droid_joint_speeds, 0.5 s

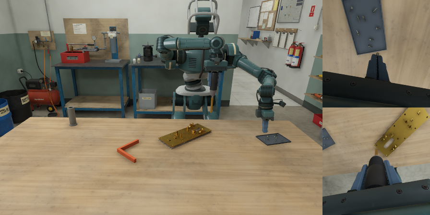R joints 110 10 -96 75 -71 93 -118, 488 1 1051, 0 0 -100, 5 -100 0, 37. L joints 70 30 -69 62 -117 92 109, 593 263 833, 4 12 -99, 99 -17 2, 2. Torso joints 358. Base. Camera 1585 -283 1347, -93 1 -37, 0 100 0

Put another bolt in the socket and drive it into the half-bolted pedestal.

[0.00, 0.00, 0.00, 0.00, 0.00, 0.00, 0.00, 0.75, 0.09, 0.11, -0.24, 0.73, -0.25, 0.04, -0.45, 1.00, 0.000, 0.000, 0.000, 0.000]
